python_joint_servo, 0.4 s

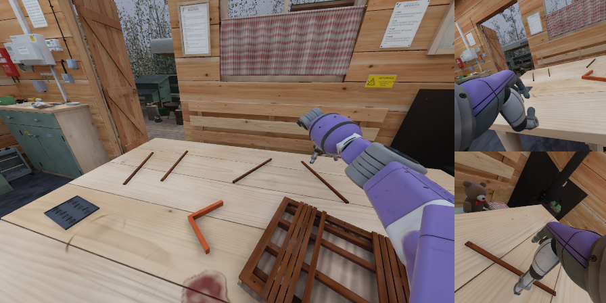R joints 100 71 -44 45 27 -97 84, 392 -760 96, -4 -6 -100, -52 -85 7, 70, tips 15 -12 123, 16 101 125, 6 43 74, -10 40 66. L joints 23 61 25 120 102 -54 -11, 470 271 126, 20 -52 -83, -82 38 -43, 12, tips 17 -28 106, 17 -67 108, 6 -43 74, -10 -41 66. Torso joints 275. Base. Head -38 26. Camera 197 -57 428, 71 -55 -44, -62 -79 0
right.servo_j([1.744, 1.238, -0.767, 0.786, 0.478, -1.695, 1.474])
right.gripper.move(0.070)
right.move_thumb(0.015, -0.012, 0.123)
right.move_index(0.016, 0.101, 0.125)
right.move_middle(0.006, 0.043, 0.074)
right.move_ring(-0.010, 0.040, 0.066)
left.servo_j([0.409, 1.056, 0.438, 2.089, 1.778, -0.944, -0.184])
left.gripper.move(0.012)
left.move_thumb(0.017, -0.028, 0.106)
left.move_index(0.017, -0.067, 0.108)
left.move_middle(0.006, -0.043, 0.074)
left.move_ring(-0.010, -0.041, 0.066)
torso.move(0.275)
base.move(0.000, 0.000, 0.000)
head.move(-0.663, 0.459)

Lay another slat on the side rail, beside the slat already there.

right.servo_j([1.696, 1.235, -0.760, 0.784, 0.499, -1.668, 1.501])
right.gripper.move(0.047)
right.move_thumb(0.015, 0.006, 0.121)
right.move_index(0.016, 0.091, 0.125)
left.move_middle(0.006, -0.043, 0.073)
